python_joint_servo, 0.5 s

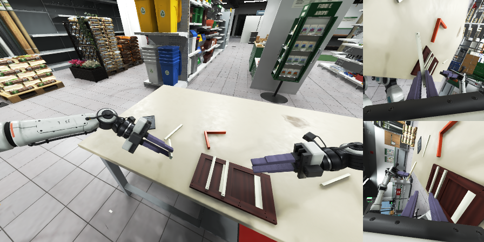R joints 85 71 -108 89 -17 64 -15, 435 -217 135, 0 92 -39, 0 -39 -92, 34. L joints 83 59 -99 99 -40 48 41, 461 108 125, 1 -83 -56, 48 -49 73, 12. Torso joints 308. Base. Head 8 38. Camera 155 12 530, 78 11 -61, 14 -99 0
right.servo_j([1.485, 1.232, -1.892, 1.561, -0.301, 1.125, -0.270])
right.gripper.move(0.034)
left.servo_j([1.447, 1.024, -1.728, 1.719, -0.692, 0.837, 0.708])
left.gripper.move(0.012)
torso.move(0.308)
base.move(0.000, 0.000, 0.000)
head.move(0.140, 0.662)

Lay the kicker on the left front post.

right.servo_j([1.314, 1.148, -1.874, 1.439, 0.036, 1.241, -0.543])
left.servo_j([1.195, 0.919, -1.581, 1.817, -0.508, 0.599, 0.289])
left.gripper.move(0.000)
torso.move(0.305)
